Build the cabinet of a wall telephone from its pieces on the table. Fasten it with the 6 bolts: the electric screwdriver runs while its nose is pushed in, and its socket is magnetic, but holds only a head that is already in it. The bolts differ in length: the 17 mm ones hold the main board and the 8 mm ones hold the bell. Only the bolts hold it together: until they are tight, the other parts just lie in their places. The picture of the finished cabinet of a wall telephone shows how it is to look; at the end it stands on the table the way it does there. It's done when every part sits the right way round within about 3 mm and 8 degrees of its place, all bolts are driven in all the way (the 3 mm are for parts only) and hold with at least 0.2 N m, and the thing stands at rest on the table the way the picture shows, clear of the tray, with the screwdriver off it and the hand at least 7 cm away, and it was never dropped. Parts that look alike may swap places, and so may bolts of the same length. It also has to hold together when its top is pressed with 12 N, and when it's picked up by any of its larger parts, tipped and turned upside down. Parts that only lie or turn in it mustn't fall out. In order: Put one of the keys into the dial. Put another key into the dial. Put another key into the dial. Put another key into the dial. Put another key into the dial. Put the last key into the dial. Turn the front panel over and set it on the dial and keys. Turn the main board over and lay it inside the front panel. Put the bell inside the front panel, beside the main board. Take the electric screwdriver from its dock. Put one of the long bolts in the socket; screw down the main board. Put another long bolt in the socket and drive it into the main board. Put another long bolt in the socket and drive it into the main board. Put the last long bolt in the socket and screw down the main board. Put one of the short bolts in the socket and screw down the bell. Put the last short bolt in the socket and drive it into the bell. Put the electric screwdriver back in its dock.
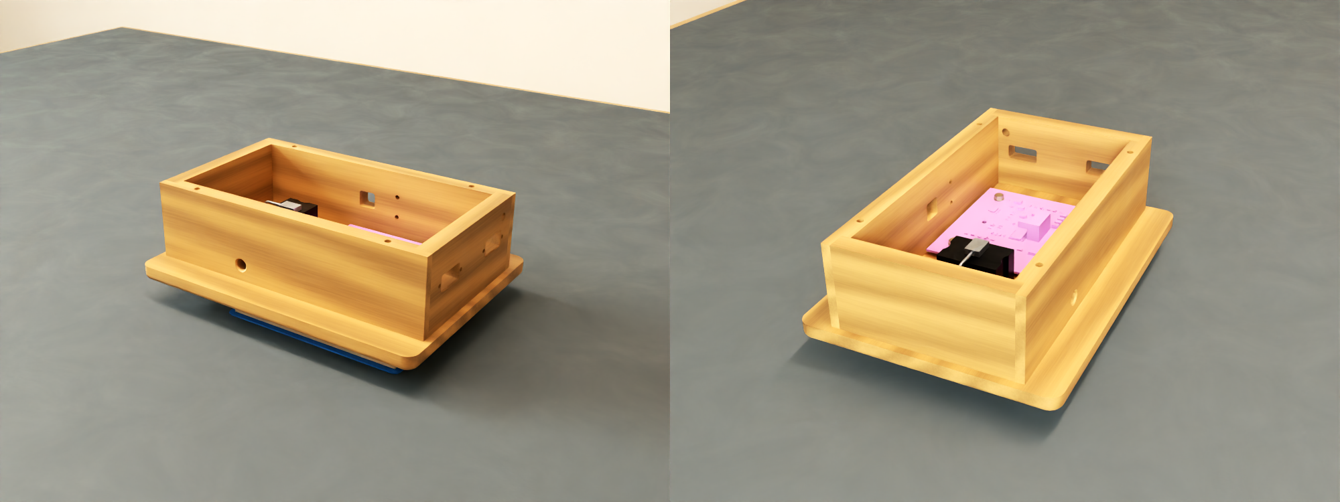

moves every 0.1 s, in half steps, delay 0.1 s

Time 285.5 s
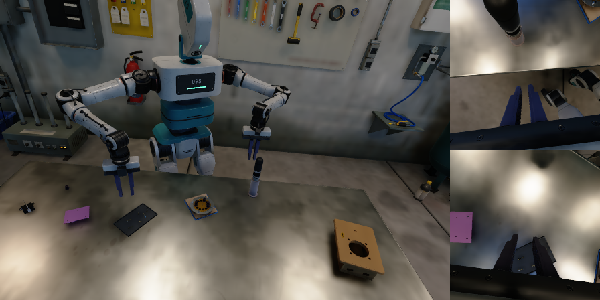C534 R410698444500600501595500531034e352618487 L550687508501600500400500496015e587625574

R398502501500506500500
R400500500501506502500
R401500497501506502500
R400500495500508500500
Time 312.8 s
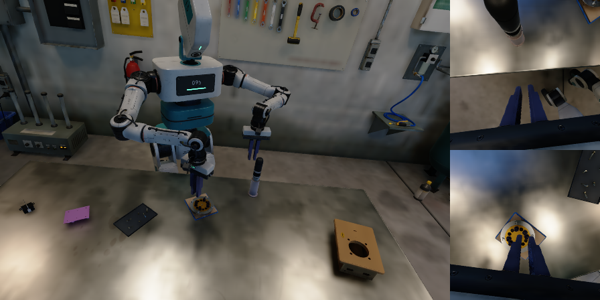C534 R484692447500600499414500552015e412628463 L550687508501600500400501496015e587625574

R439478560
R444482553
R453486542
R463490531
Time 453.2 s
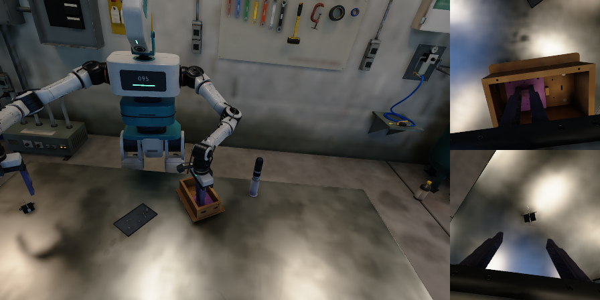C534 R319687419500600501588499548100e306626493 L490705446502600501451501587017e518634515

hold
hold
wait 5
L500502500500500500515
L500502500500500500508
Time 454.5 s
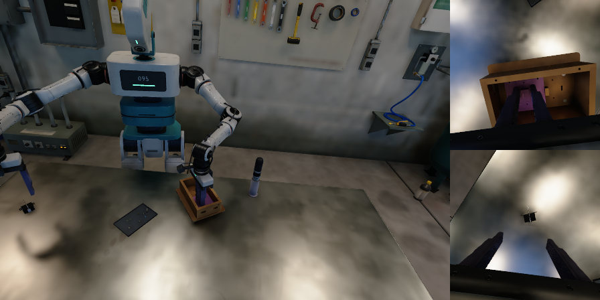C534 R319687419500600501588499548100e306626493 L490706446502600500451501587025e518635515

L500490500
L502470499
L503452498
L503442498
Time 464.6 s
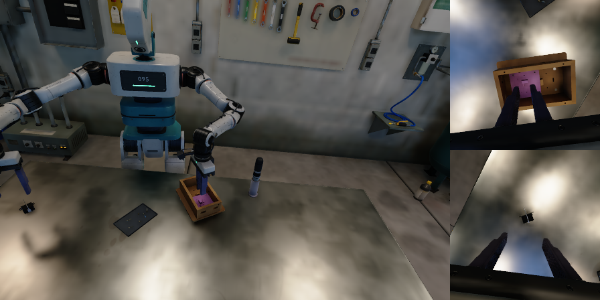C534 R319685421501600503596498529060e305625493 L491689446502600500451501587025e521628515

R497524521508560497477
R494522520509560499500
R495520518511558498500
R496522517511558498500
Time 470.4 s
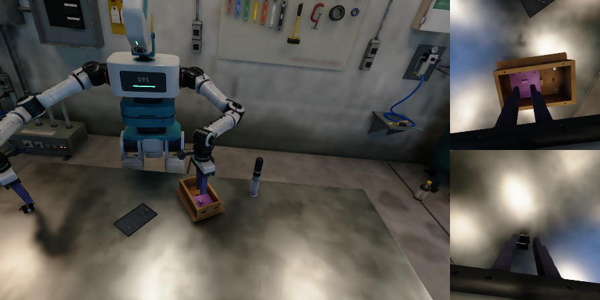C534 R318702432512598513575500434037e302634498 L491689446502600500451501587025e521628514

R505530504
R505530504
R505526504
R502524503
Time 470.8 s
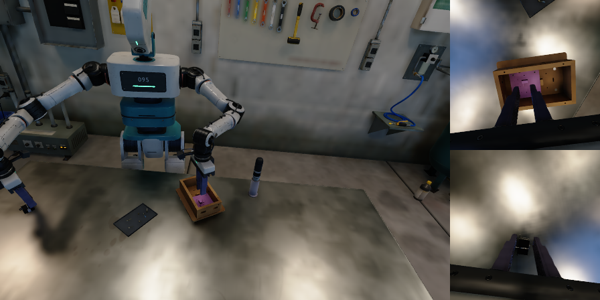C534 R319709432512598513575500434037e303637498 L491689446502600500451501587025e521628514

R502522503
R501520502
R500516500
R500510500
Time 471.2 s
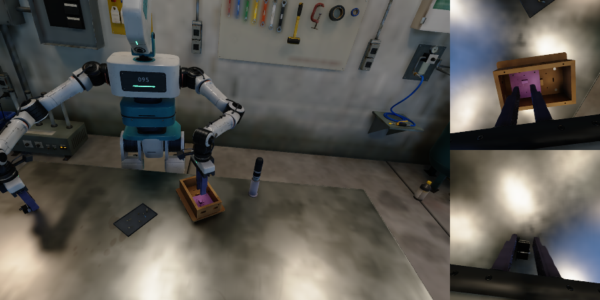C534 R319713433512598513575500434037e303638498 L491689446502600500451501587025e521628514

hold
hold
R500500500500500500463
hold
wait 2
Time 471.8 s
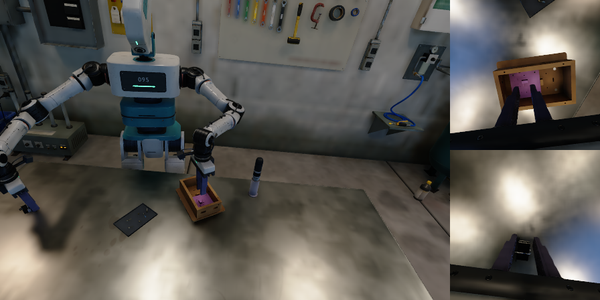C534 R319714433512598513575500434037e304638498 L491689446502600500451501587025e521628514

hold
R502500499
hold
hold
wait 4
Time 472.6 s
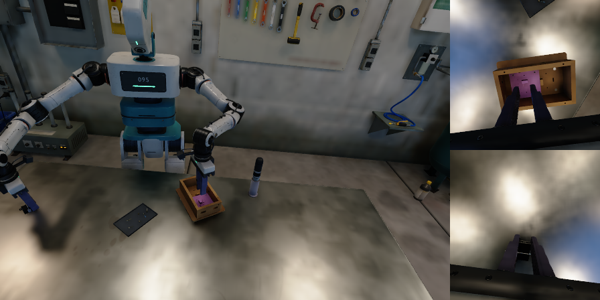C534 R319714433512598513575500434025e304638498 L491689446502600500451501587025e521628514

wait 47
R500498500
R500478500
R503452501499498498500
R527438509497494495500
R561438521496490490500
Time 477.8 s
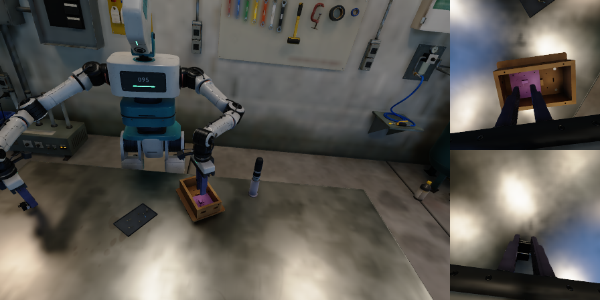C534 R320707433513598513576498435025e302637499 L491689446502600500451501587025e521628514

R587454528497488488500
R598470530496486486500e494502509
R604480529496484483500
R604482526495484482500
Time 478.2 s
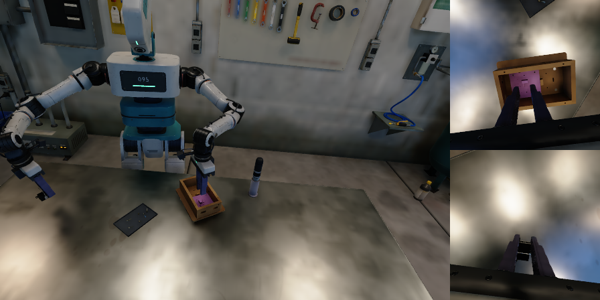C534 R339699439520597511582489443025e299636502 L491689446502600500451501587025e521628514

R604482529494484483500
R604478533494484483500 L497498499500500500510
R603476531495484484500 L492484503500494504500
R604476529496484483500 L484468505502488511500
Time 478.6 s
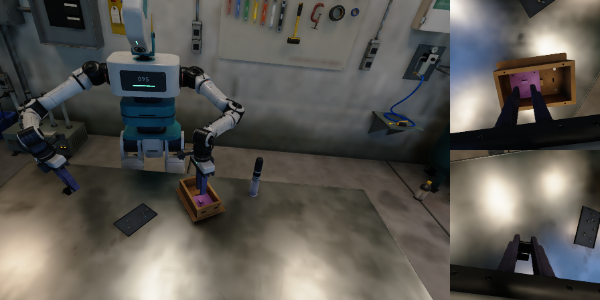C534 R365694446532594509586475455025e302640502 L490688447501600501449500586033e521628514

R604474526495484482500e524510485 L467466512506476520500
R600476526494486483500 L451470517509464530500
R595476530495484484500 L445474521513458535500
R595478534495484484500 L444474519514456536500
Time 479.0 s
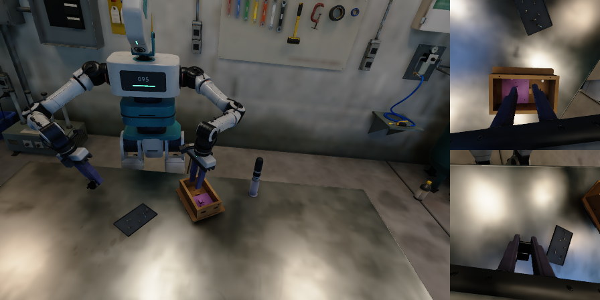C534 R385689451541591510587464466025e306642499 L482682449484599504434486574035e521628515

R597478533494484483500 L444472519515458538500
R600478534494484483500 L445468521516460537500
R600478531495484484500 L445468521521460536500
R599480529495486484500 L444470519521460536500e512516523
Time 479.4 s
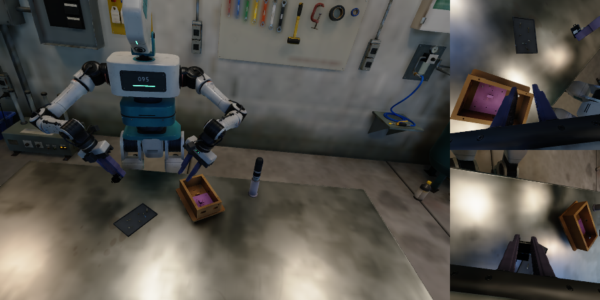C534 R409684459551585512585452480025e317647495 L469675454453588506422455543035e524633520

R600478526494486483500 L444470517523462535500
R601476528494484483500 L445468518524464537500
R595476527493486485500 L443472515523466535500
R588478527494488487500 L444482512521472529500
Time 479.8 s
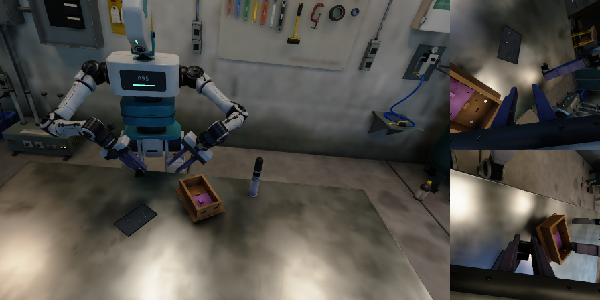C534 R431679465559579515581441491025e330650491 L456668458430571503429430512035e527637526

R572480523495490489500 L452496510515484519500
R550484515496492490500 L465510505505494508500
R526490507498496494500 L481510503502498503500
R507496503
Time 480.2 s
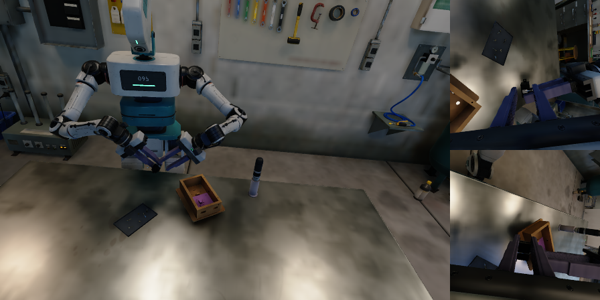C534 R443676468563576517577436498025e337651490 L449669460424565502435424501035e526641527

hold
hold
hold
hold
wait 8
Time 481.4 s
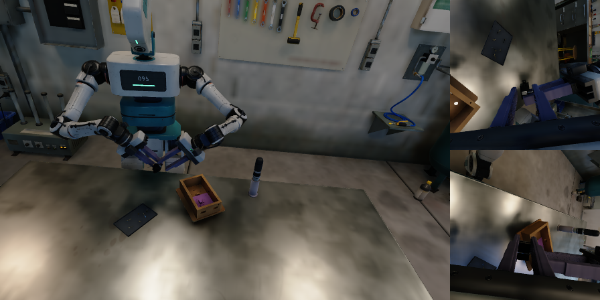C534 R443676469563576517577436497025e337651490 L449669460424565502435424501035e526641527

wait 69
L496504500
L486512500502500499500
L479518497503502498500
L479520497
L480518499500500500500
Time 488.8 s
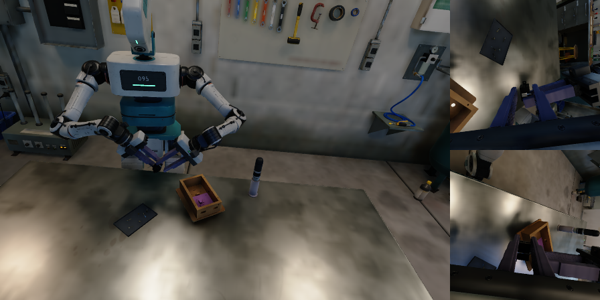C534 R443676469563576517577436497025e337651490 L446671459424565504435424500035e524642526

L479516501
L484510501
L491508501
L497504499
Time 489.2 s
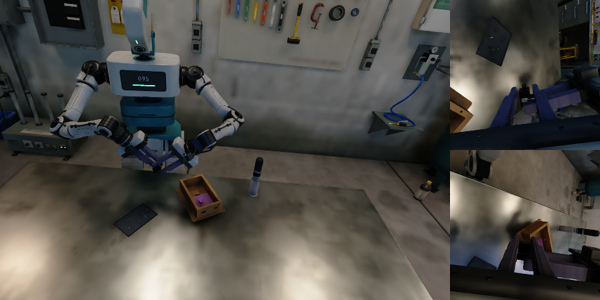C534 R443676469563576517577436497025e337651490 L442674459424565504435424500035e522644525

hold
hold
L500500500500500500465
hold
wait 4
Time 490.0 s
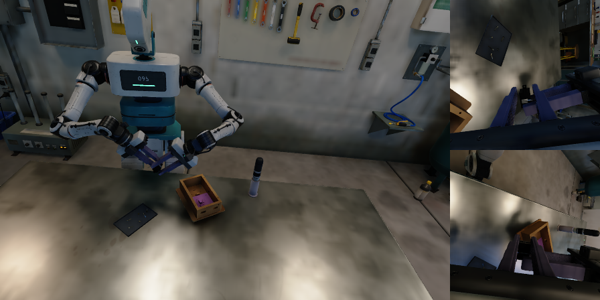C534 R443676469563576517577436497025e337651490 L441675459424565504435424500035e522644525

hold
hold
hold
hold
hold
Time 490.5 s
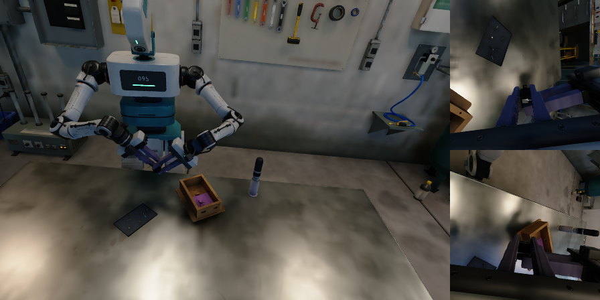C534 R443676469564575517577436498025e337651490 L441675459424565504435424500023e522644525

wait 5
R502502499
R501502497500500500514
R501502497500500500512
hold
hold
hold
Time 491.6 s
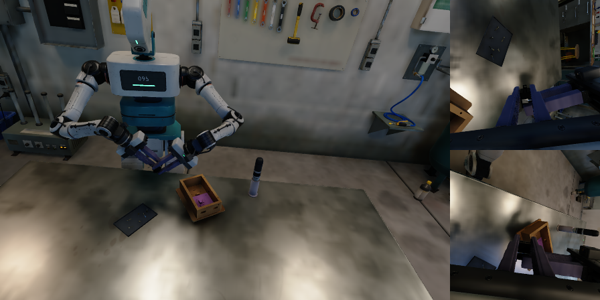C534 R443676468564575517577436498033e337651490 L441675459424565504435424500023e522644525

hold
R496494500
R486482497
R477472493
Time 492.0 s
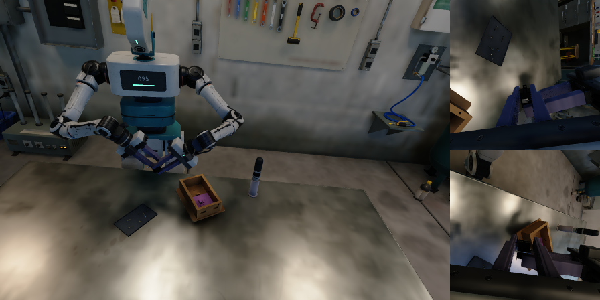C534 R442675468564575517577436498037e337651490 L441675459424565504435424500023e522644525

R475470495
R481478496
R491488496
hold
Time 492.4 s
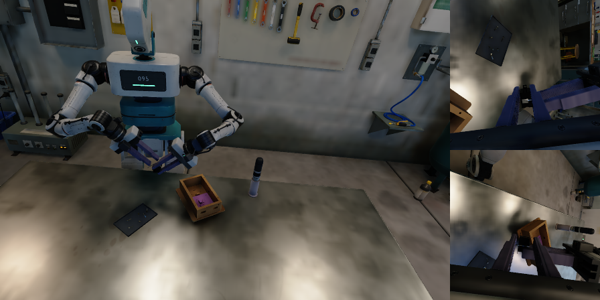C534 R437670467564575516577436498037e334648489 L441675459424565504435424500023e522644525

hold
hold
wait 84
R492494498498498501500 L508500502497506495500
R478482495 L525502503488516484500
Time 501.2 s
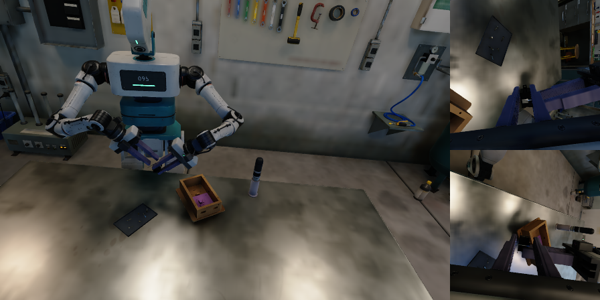C534 R437670467563575517577436498037e334648489 L442675459425566504434424501023e522644525

R452482492493494507500 L537504502480524477500
R424498489483486518500 L544506503478528474500
R407508488476480525500 L546508501480530472500
R399512491473478529500 L548506500479530471500
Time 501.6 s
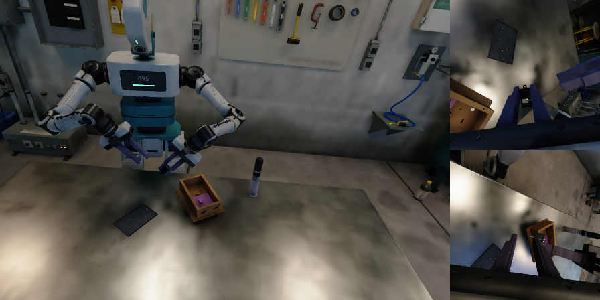C534 R425668465555582514582443509037e328644488 L450676460438578506425439524023e523640523

R398516489473478529500 L546504501479532471500
R399516486473478529500 L549504502482532471500
R401514487473478529500e450468511 L549504502483534470500e506472491
R401512487472478530500 L549504502484534472500
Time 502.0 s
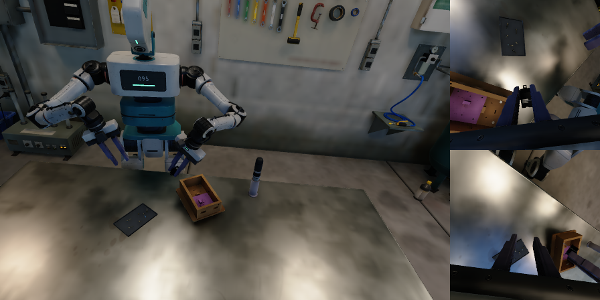C534 R403671462535594503588466533037e318638490 L460678460458591506423461551023e524635521

R407510488475480528500 L549502499484534472500
R416510492477482524500 L549502499486534471500
R432510494480484520500 L549504499488536470500
R448508493485488517500 L549508499491536470500
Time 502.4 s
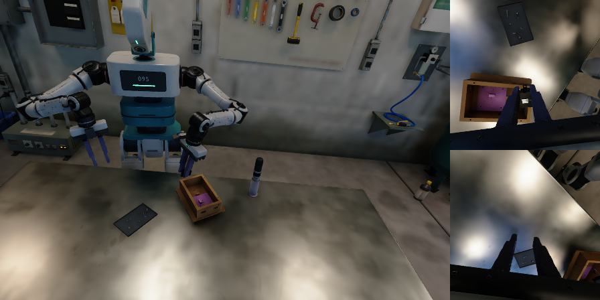C534 R383673460517598488586491550037e307633494 L471678460481598503434485573023e525630519

R469502492492492510500 L545520500493532474500
R488500496498498504500 L534536502494524480500
L521546503496516486500
L507546500
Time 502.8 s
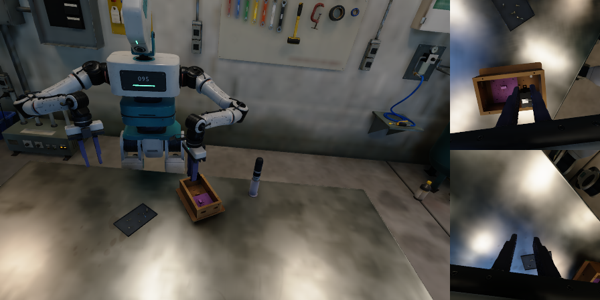C534 R378674459512598483584499554037e303631496 L480686460500600499451500587023e525629520

L500544500499502498500
L499540498
L500528500
L500512500
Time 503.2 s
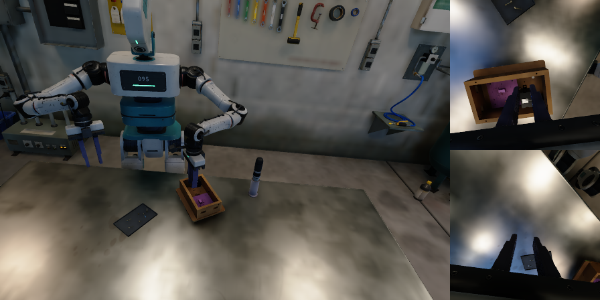C534 R378674459512598484584499554037e303631496 L480694460500600499452501588023e525632521

hold
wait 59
L500502500
L500508500
L500512500
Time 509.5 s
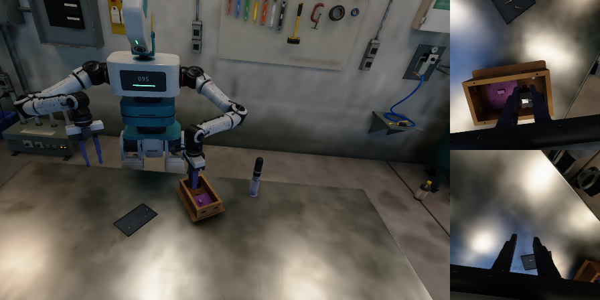C534 R378674459512598484584499554037e303631496 L480695460500600499452501588023e525633521

L502510499
L501506497
L499504498
L498504501
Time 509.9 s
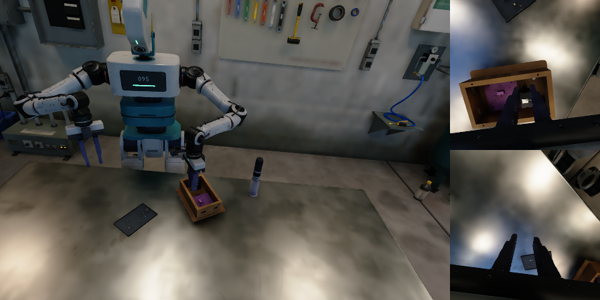C534 R378674459512598484584499554037e303631496 L480697459500600499452501588023e525634521

hold
L501500502
L499500503
L498500501
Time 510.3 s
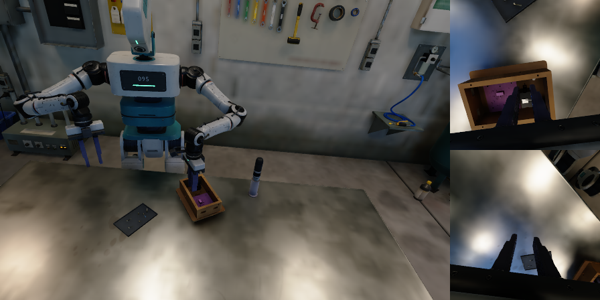C534 R378674459512598484584499554037e303631496 L480698460500600499452501588023e525634521

L501500497
L502502496
L502502499
L499502503
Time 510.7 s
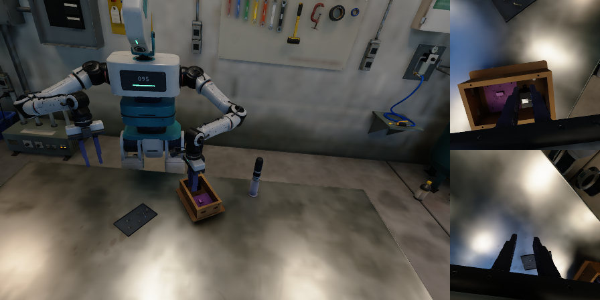C534 R378674459512598484584499554037e303631496 L480698459500600499452501588023e525634521

L501502502
L500502500
hold
hold
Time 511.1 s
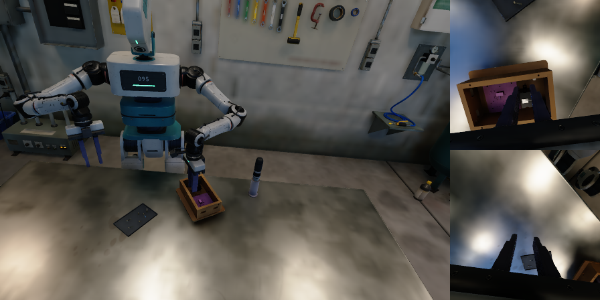C534 R378674459512598484584499554037e303631496 L480699459500600499452501588023e525635521

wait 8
L500500500
L500502500
L500506500
L503506501
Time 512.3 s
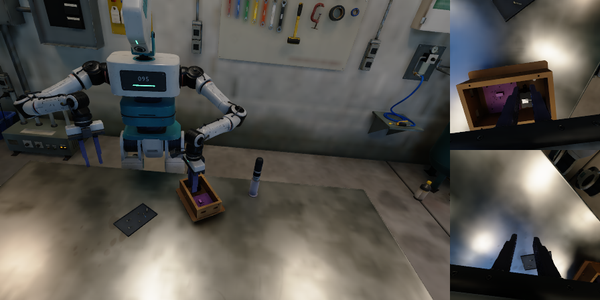C534 R378674459512598484584499554037e303631496 L480699459500600499452501588023e524635521

L503506501
L500506500
hold
L500502500
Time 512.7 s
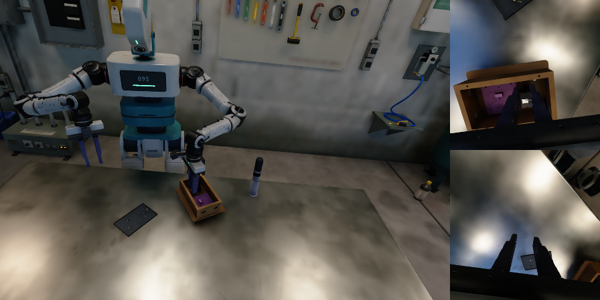C534 R378674459512598484584499554037e303631496 L480701460500600499452501588023e524636522

L500502500
L498502501
L498502501
L500502500
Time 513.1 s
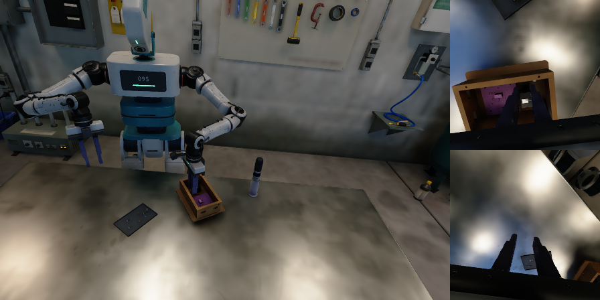C534 R378674459512598484584499554037e303631496 L480702460500600499452501588023e524636522

L502502499
L500502500
L499502498
hold
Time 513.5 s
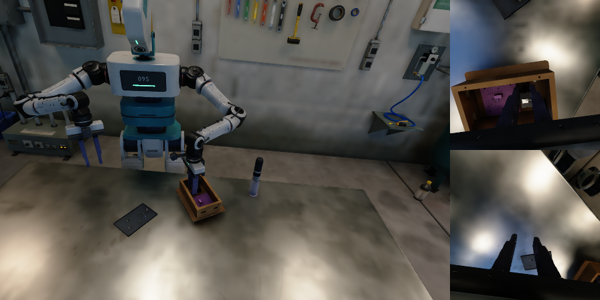C534 R378674459512598484584499554037e303631496 L480703459500600499452501588023e524636522

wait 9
L500500500
L500502500
L500506500
L500506500
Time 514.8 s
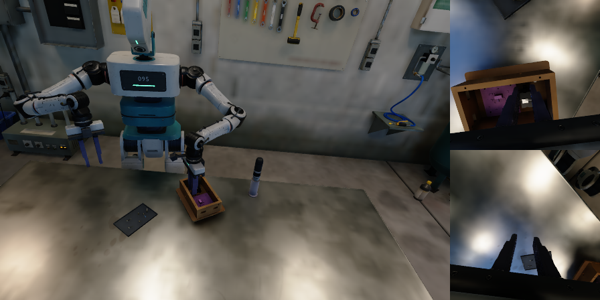C534 R378674459512598484584499554037e303631496 L480703459500600499452501588023e524636522

L500506500
L501504502
L501504502e502494499
hold
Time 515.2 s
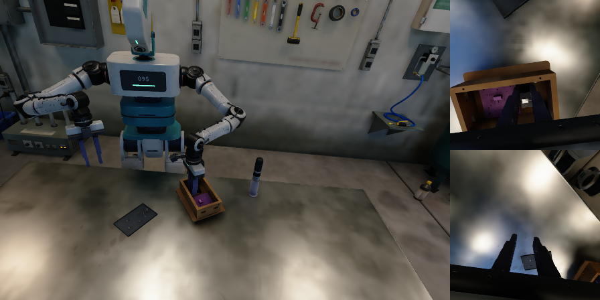C534 R378674459512598484584499554037e303631496 L480704459500600499452501588023e524637522

hold
hold
hold
hold
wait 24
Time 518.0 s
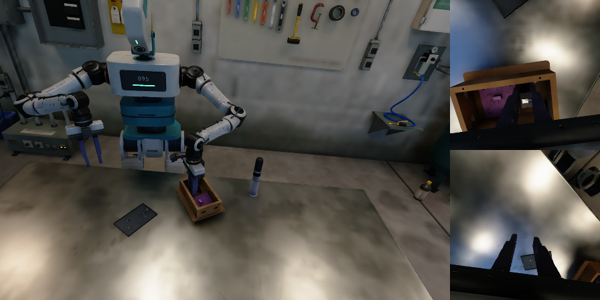C534 R378674460512598484584499554037e303631496 L480704460501600499452501588023e524636522

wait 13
L500502500500500500515
L500502500500500500507
hold
hold
hold
L502486499
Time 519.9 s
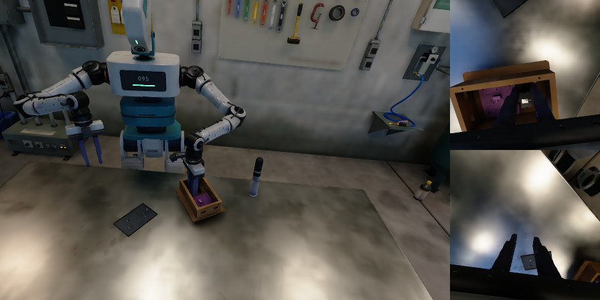C534 R378674460512598484584499554037e303631496 L480704460501600499452502588030e524636522

L501466497
L499446498
L498440501
L499444498
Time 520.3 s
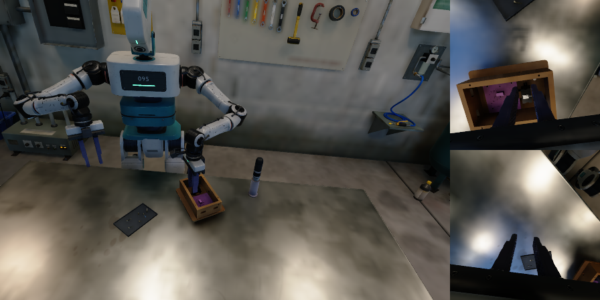C534 R378674459512598484584499554037e303631496 L481698459501600499452501588030e525633521

L499458498
L499474498
hold
hold
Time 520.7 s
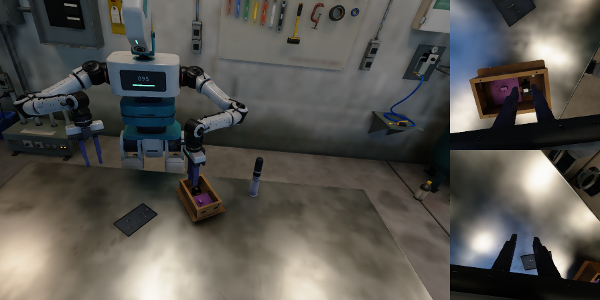C534 R378674459512598484584499554037e303631496 L480688459501600499452501588030e525630520

hold
hold
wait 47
L503496501500498500524
L512478504500494500500
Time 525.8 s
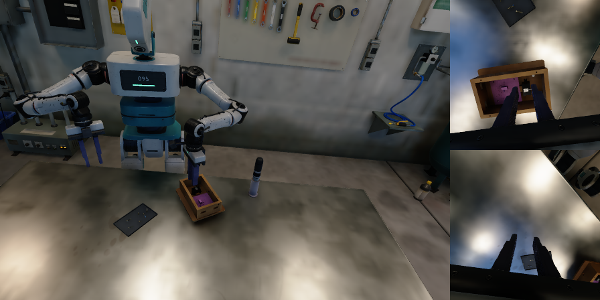C534 R378674459512598484584499554037e303631496 L480688459501600499452501587030e525630520

L528460506500490500500
L557452511502478499500
L582450517503466501500
L591450520501462502500
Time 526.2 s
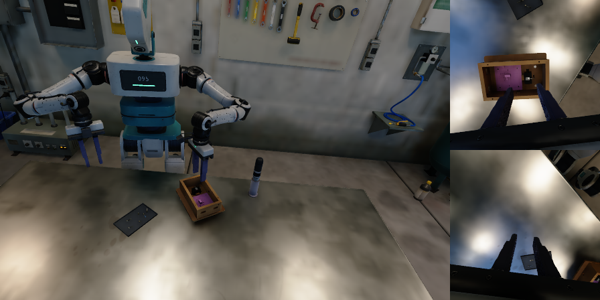C534 R378674459512598484584499554037e303631496 L490679461501600499441501581054e528627523

L591450523500462500500
L589452524502462499500
L589454524502462499500
L589454524500462500500e526470540
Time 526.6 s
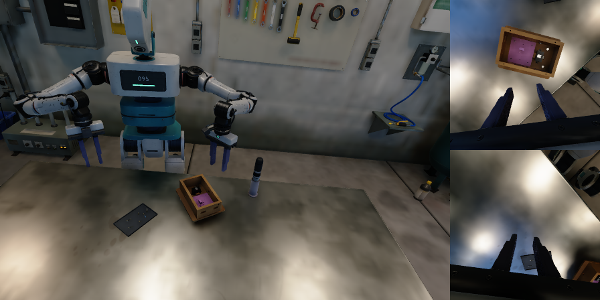C534 R378674459512598484584499554037e303631496 L509668466500600500420500560054e536622532

L588454522500462500500
L587456521502462499500
L586460519502462499500
L588458519501462497500
